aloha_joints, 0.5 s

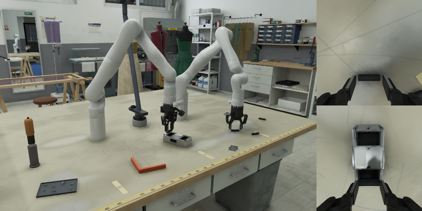R joints 46 33 -5 108 4 40 -37, 335 -2 87, 0 0 -100, 29 -96 0, 47. L joints -29 41 -21 110 26 33 29, 469 439 33, 0 0 -100, 61 79 0, 58. Camera 1424 -866 599, -78 56 -27, 58 81 0
[-0.507, 0.719, -0.360, 1.927, 0.446, 0.574, 0.510, 0.68, 0.805, 0.579, -0.090, 1.877, 0.075, 0.689, -0.641, 0.55]

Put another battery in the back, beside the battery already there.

[-0.507, 0.719, -0.359, 1.927, 0.446, 0.574, 0.510, 0.41, 0.804, 0.579, -0.091, 1.877, 0.074, 0.690, -0.641, 0.44]
